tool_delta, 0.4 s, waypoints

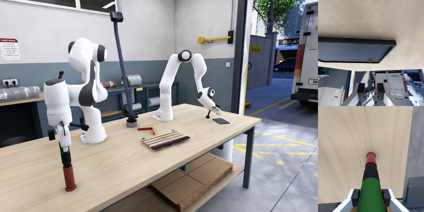R -420 346 737, -1 100 1, 55 1 -83, 37. L 548 494 1674, 69 69 20, -28 0 96, 20. Camera 1316, -1 23 97, 100 3 0

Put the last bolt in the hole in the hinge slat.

R500500500499500501463 L505502515499500500501
